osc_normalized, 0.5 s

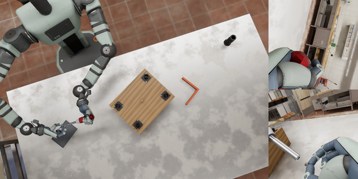R 558 -288 144, -2 92 -38, 100 0 -5, 0, tips 15 33 90, 16 44 92, 5 37 56, -9 35 49. L 634 -155 271, 64 -44 63, -75 -17 64, 0, tips 30 -54 86, 16 -29 60, 5 -28 60, -7 -25 56. Base. Camera 764 57 1418, -13 8 -99, 55 83 0

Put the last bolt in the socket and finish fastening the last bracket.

[-0.002, -0.001, 0.017, 0.248, 0.001, 0.000, 1.00, 0.000, 0.000, 0.000, 0.000, 0.000, 0.000, 0.000, 0.000, 0.000, 0.000, 0.000, 0.000, 0.000, 0.000, 0.000, 0.000, 0.000, 0.000, 1.00, 0.000, 0.000, 0.000, 0.000, 0.000, 0.000, 0.000, 0.000, 0.000, 0.000, 0.000, 0.000, 0.000, 0.000, 0.000]
